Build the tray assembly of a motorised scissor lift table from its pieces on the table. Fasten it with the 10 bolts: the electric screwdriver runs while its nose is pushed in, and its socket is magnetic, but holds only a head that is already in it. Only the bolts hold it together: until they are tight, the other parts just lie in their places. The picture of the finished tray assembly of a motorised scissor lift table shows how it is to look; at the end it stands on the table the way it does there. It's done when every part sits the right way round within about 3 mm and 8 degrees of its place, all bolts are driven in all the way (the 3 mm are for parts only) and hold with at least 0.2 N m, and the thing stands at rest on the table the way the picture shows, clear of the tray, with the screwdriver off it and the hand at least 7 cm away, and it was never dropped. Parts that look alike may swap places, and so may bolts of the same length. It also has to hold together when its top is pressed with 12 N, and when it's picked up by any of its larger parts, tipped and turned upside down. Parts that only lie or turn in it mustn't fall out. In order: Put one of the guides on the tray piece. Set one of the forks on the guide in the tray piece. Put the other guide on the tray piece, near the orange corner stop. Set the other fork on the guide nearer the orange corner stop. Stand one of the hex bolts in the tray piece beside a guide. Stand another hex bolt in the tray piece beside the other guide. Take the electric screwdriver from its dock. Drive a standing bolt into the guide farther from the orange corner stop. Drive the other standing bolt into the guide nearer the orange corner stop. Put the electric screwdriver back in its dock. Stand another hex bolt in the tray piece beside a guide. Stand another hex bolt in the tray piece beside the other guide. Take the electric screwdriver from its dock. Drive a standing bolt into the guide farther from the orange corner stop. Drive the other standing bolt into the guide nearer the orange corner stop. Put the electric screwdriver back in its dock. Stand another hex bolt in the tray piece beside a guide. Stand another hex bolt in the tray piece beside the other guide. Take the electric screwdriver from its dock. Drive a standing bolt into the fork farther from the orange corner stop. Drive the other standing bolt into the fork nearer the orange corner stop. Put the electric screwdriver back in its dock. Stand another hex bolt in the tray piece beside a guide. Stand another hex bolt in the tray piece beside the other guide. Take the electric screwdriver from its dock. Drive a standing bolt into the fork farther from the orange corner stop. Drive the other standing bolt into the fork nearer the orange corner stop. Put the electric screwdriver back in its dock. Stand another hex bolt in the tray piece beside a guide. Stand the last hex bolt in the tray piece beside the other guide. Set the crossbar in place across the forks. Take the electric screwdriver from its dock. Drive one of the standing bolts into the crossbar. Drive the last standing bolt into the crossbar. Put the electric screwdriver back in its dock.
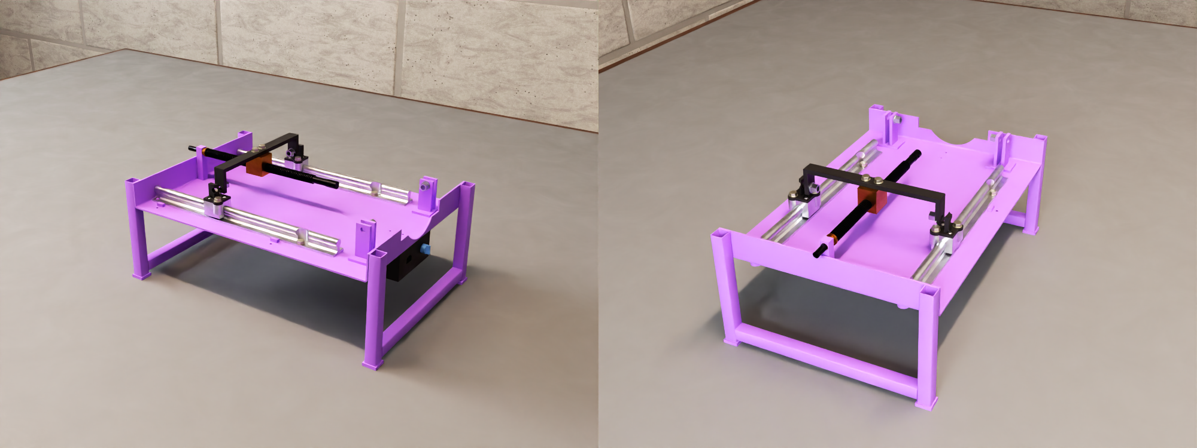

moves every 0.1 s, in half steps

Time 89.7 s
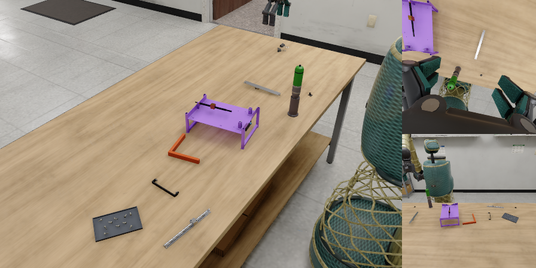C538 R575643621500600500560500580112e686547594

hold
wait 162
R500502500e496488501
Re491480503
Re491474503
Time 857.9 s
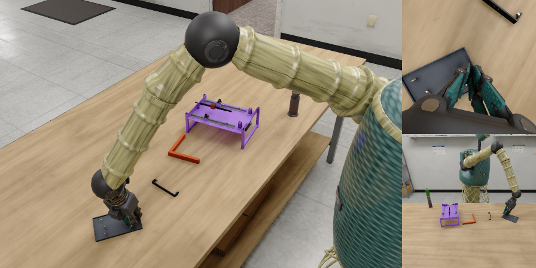C538 R441732442512595529592500460010e505581432

R501500499500500500495
R501500499500500500495
R500500500500500500495
R500500500
hold
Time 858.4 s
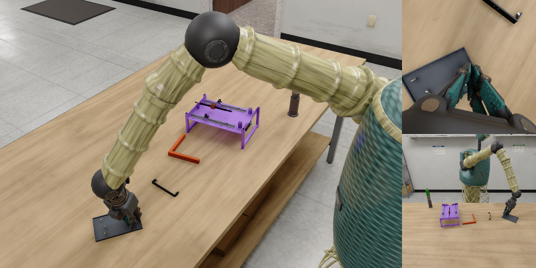C538 R441732442512595528592500460006e505581432

hold
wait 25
R500496500
R500490500
R506482503500502500500
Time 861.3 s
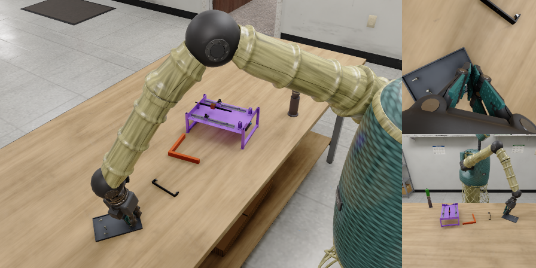C538 R441731442512595528592500460006e506580431

R511474509499506499500
R515464516497510500500
R519456520497512500500
R531448529496516499500
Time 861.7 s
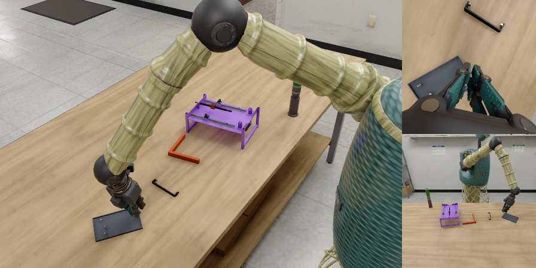C538 R444724445514596526589499454006e509573434

R539438538494522497500e532444547
R546430545496526496500
R547428549496528496500
R547430549494530494500e540444559
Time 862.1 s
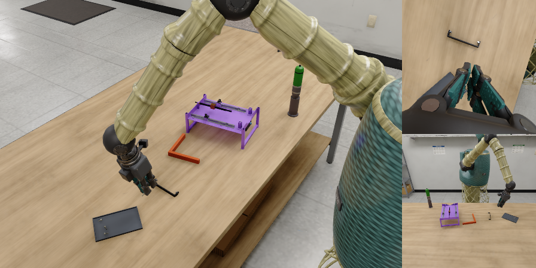C538 R455707456521596518577496436006e517560444

R547434552494532494500
R548440559496532493500
R551444562496532490500
R555450560496530490500e537466553
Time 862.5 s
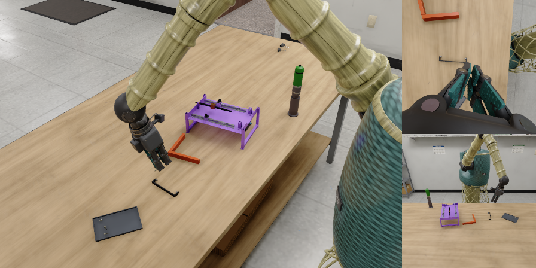C538 R466694468529595508559489420006e527549455

R557456562499530490500
R559464570499532490500e534474547
R555472575499530490500
R554472579500530489500e525484549
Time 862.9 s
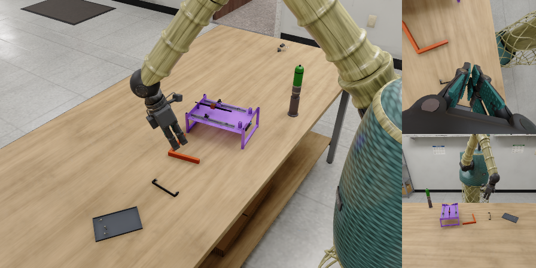C538 R479687484536593499538485409006e535543466

R551470579502530487500
R552472577502530487500
R552476577502530487500e520496541
R554482579502528484500
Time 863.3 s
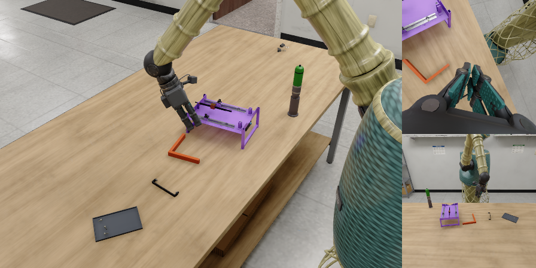C538 R491681501543590490514483403006e541540476

R555486580502528484500e511502537
R556492579505528485500
R561498575505526485500e489512505
R562508568506526483500
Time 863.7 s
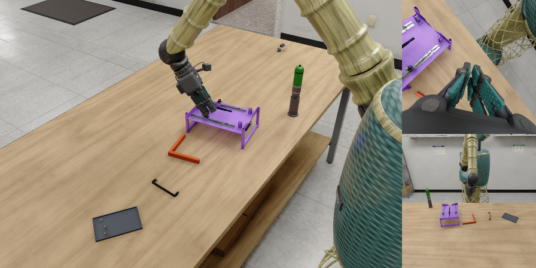C538 R505680518550585482491484402006e542541482

R562516562506526483500
R568526559506526483500
R575532552505526482500e459536501
R574536545506524480500e449542491
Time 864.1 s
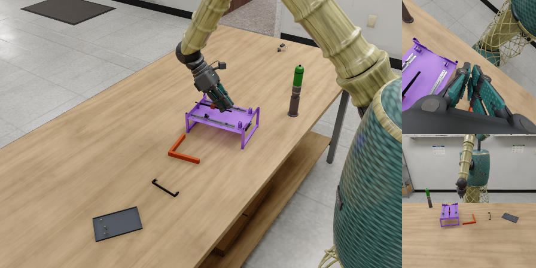C538 R521686531556579474469490405006e536547485

R564536538509520483500
R559538535506518486500
R550542529504514487500e455548502
R536542521504510490500e449550488
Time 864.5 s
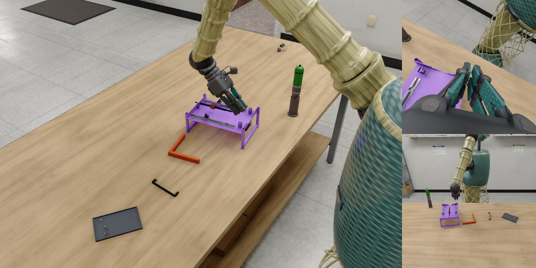C538 R533695538560573469457497410006e528556488

R524536513504508493500
R518528507
R513524507501502499500
R504518501
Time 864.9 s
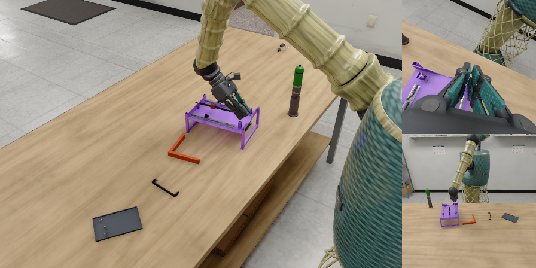C538 R536701540561572468453500412006e523563489

R499510499
hold
hold
R500500500
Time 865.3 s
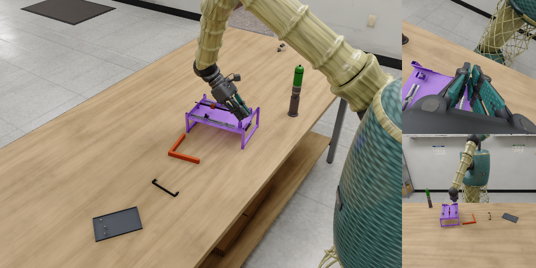C538 R536702540561572468453500412006e522564490

hold
hold
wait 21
R500502500
R501504501
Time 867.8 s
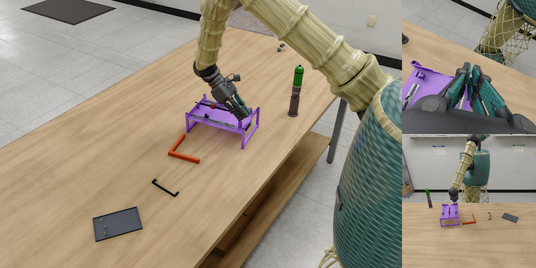C538 R536703540561572468453500412006e522564490

R503504500
R501506499
R500506497
R500506497
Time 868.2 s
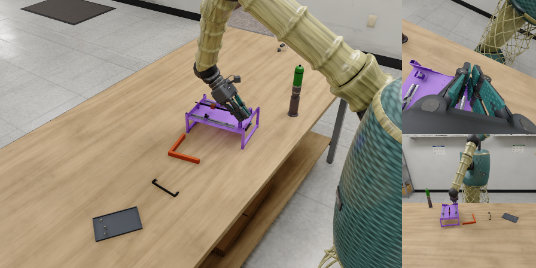C538 R536704540561572468453500412006e522565490

R500504500
R500498500
hold
R500498497
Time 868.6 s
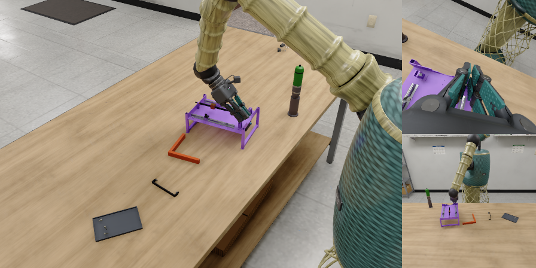C538 R536704540561572468453500412006e521565490

hold
hold
hold
hold
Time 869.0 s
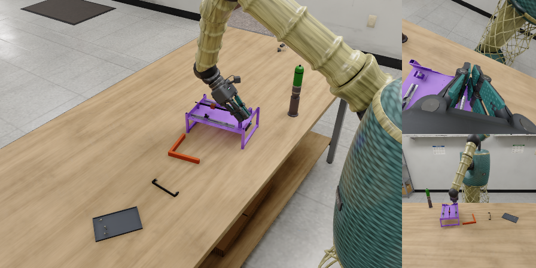C538 R536704540561572468453500412006e521565490

hold
hold
hold
hold
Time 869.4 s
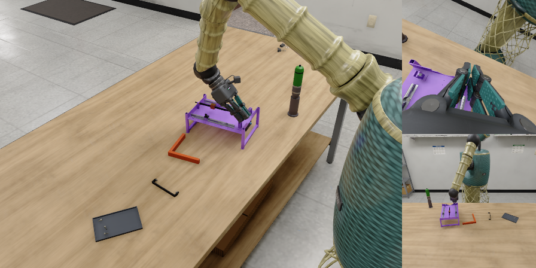C538 R536704540561572468453500412006e521565490

hold
hold
hold
hold
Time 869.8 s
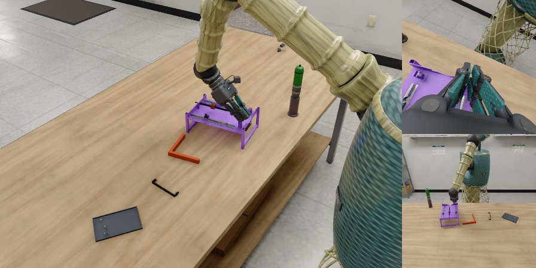C538 R536704540561572468453500412006e521565490

hold
hold
hold
hold
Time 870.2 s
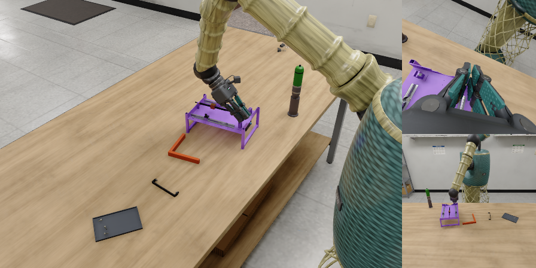C538 R536704540561572468453500412006e521565490

hold
hold
hold
hold
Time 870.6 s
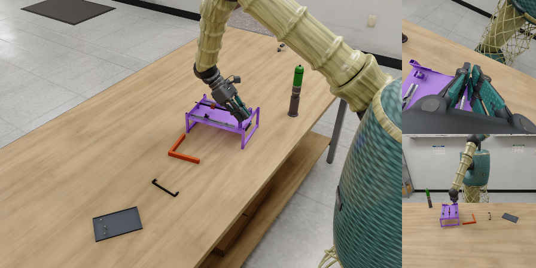C538 R536704540561572468453500412006e521565490

hold
hold
hold
hold
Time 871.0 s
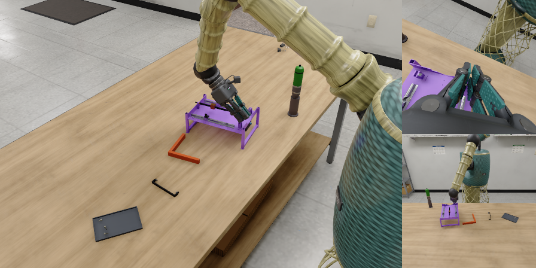C538 R536704540561572468453500412006e521565490

hold
hold
hold
hold
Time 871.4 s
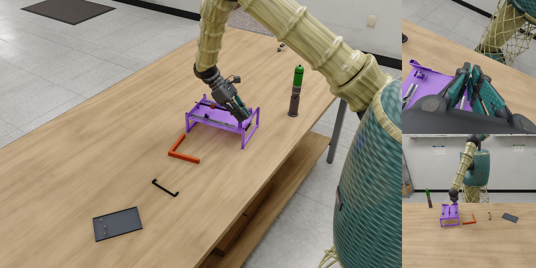C538 R536704540561572468453500412006e521565490

R500498500
R500498503
R500502503
R500506500
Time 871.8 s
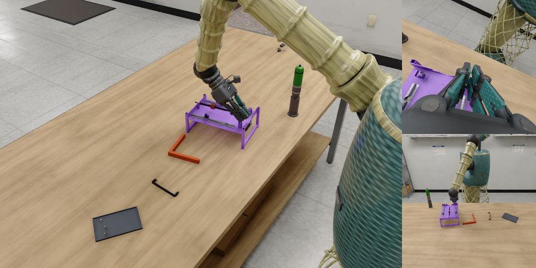C538 R536704540561572468453500412006e521566491

hold
hold
hold
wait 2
R500500500500500500511
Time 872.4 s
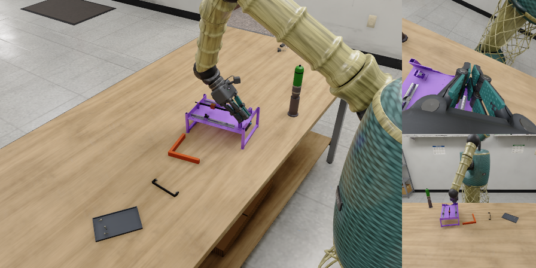C538 R536705540561572468453500411006e521566491

hold
hold
hold
hold
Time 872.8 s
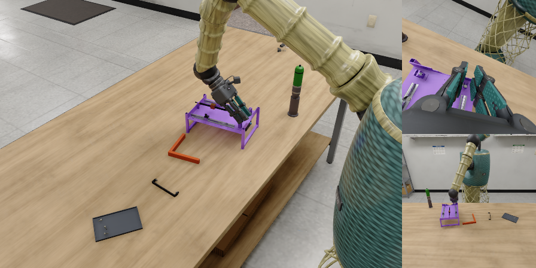C538 R536705540561572468453500411017e521566491

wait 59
R501496499
R501492499
R501486499
R500478500
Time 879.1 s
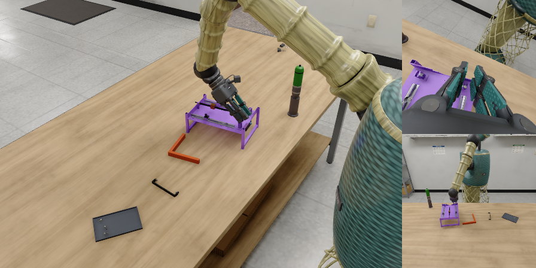C538 R537703540561572468453500411017e522565490

R500470500
R497466497500498500500
R489464491497496503500
R478464485496492507500e523468489
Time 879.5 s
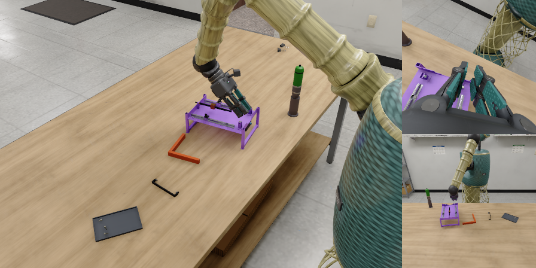C538 R535696540561573468455499411017e524560487

R466470480493486510500
R457476472491482514500
R444484465488476520503
R434490463485470522500
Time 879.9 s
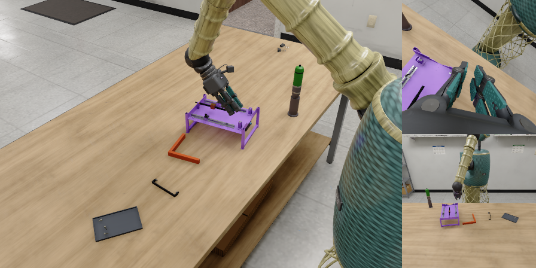C538 R525691534557578472469489406017e529553484

R426498458485466525500e523478500
R420508452485464525496
R419512447487460527500
R419512447487458527500e514488506
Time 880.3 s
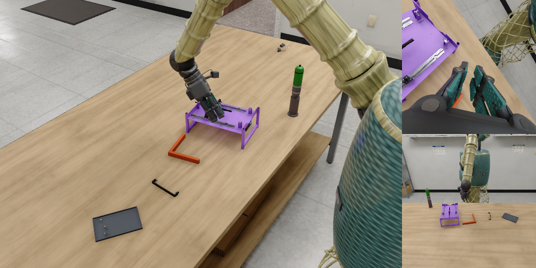C538 R510692525550584477496476403016e532550482

R425512445487456527500
R429516441488456528500
R432518435491456525500
R432518429492454524503e500498492
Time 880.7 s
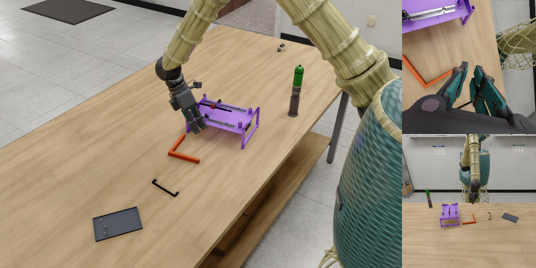C538 R492696511538591486538471412015e534548482

R434518422492454524500
R442520422494454523497
R442520422495452521495
R438520424497452520500e485508481
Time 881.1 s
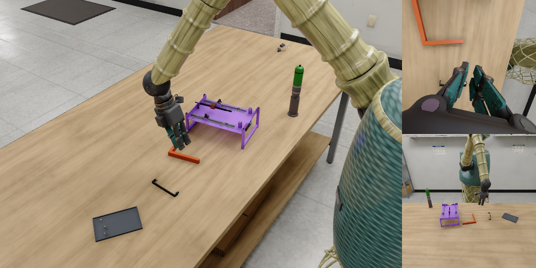C538 R478700494526596494571476433013e532549477

R431522428498452518500
R431524436501452518500
R429524438501452518500
R428524436502452517503e472524471
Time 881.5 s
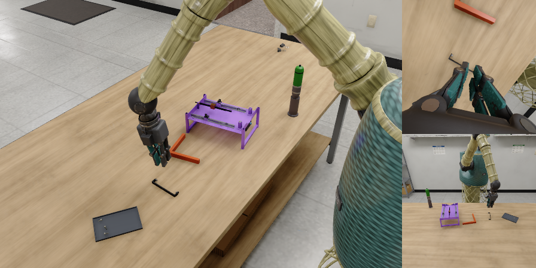C538 R462705479514599502593487465013e526552471

R423522435504450516503
R423520435507450513495
R423522435510450513495
R426524438510450513500e470532451
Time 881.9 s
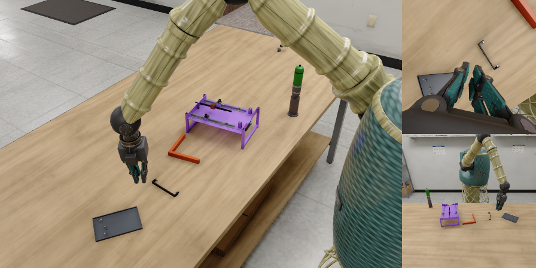C538 R444710465502599510600497502011e519559460

R429526438511450512500
R430526439513452510500
R432528438513452510500
R436528445514456509503
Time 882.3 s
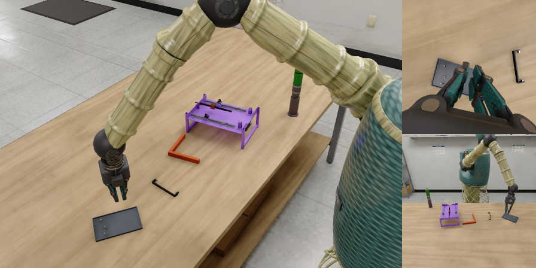C538 R429715451490598518592502539011e512567449

R446530455513462507500e475540451
R456536460511470506500
R462536467510476504496
R472534474508482503500
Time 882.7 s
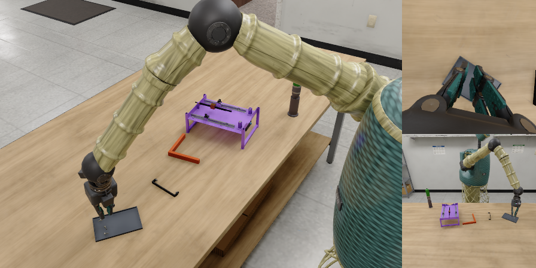C538 R419722443483596522581501558014e506577439

R483530486506488503500
R492524494503494503500
R497518500
R500512500
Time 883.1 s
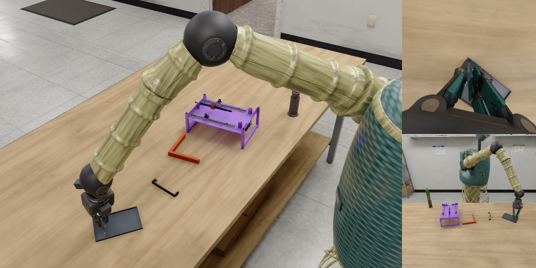C538 R415728440480595524576500565010e504582435

R500506500
hold
hold
R503500500
hold
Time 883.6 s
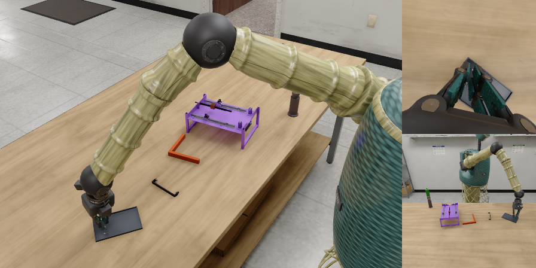C538 R415729440479595524576500565010e504582434

R500500500
hold
hold
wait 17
R501504501
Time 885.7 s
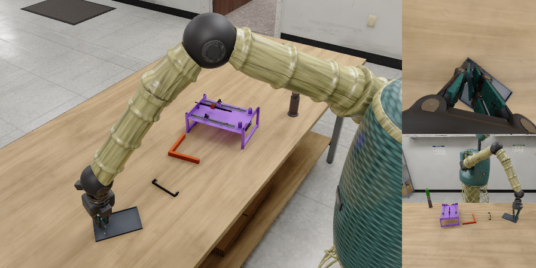C538 R415729440479595524576500565010e504582434

R503508503e497504508
R501510504
R501508504
R501508501
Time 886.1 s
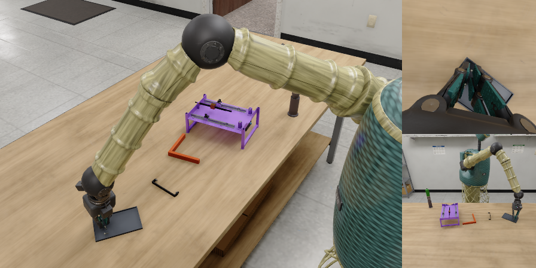C538 R415731441479595524576500565010e503583436

R501510499
R501510499
R500508500
R500500500
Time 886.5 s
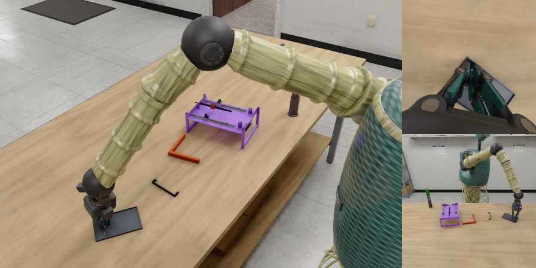C538 R416732441479595524576500565010e503584435

hold
hold
hold
hold
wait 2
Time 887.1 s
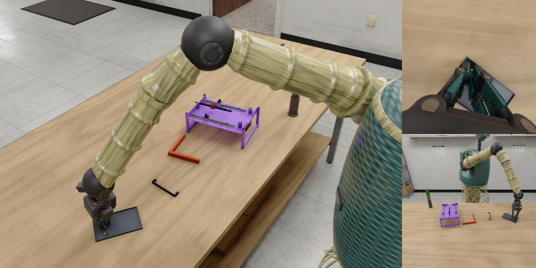C538 R416732441479595524576500565010e503584435

hold
R500500500500500500495
R500500500500500500495
R500500500500500500493
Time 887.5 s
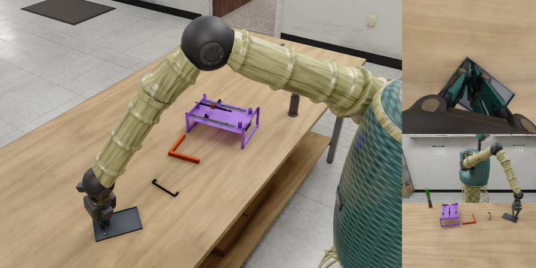C538 R416732441479595524576500565006e503584435

hold
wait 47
R500496500
R501492501
R501482501
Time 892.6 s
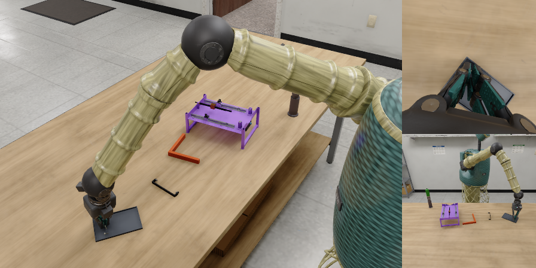C538 R416731441479595524576500565006e503584435

R503474503500502500500
R508466509497506500500
R515460516496510499500
R524454525494516497500
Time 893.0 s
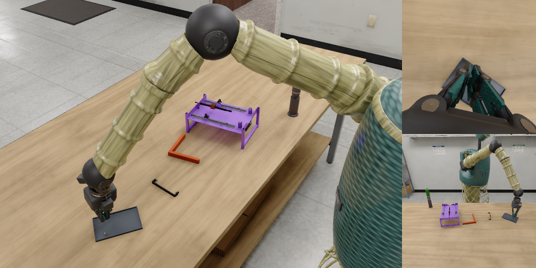C538 R417724443480595523579501561006e506578438

R533448532492522497500
R540442539489526497500
R549438545489532494500e534442564
R556438552487538493500
